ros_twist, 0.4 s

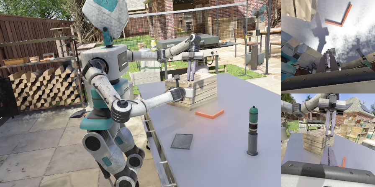R 518 13 967, 25 95 -19, 96 -27 -5, 2. L 531 64 1019, -14 -51 -85, 97 -26 0, 12. Base. Camera 546 -1351 1380, -22 93 -29, 97 20 -11

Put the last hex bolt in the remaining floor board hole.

right_twist: {linear: {x: 0.021, y: 0.079, z: 0.019}, angular: {x: 0.04, y: -0.10, z: 0.02}}
right_gripper: {position: 0.000}
left_twist: {linear: {x: 0.000, y: 0.000, z: 0.000}, angular: {x: 0.00, y: 0.00, z: 0.00}}
left_gripper: {position: 0.012}
cmd_vel: {linear: {x: 0.000, y: 0.000}, angular: {z: 0.000}}
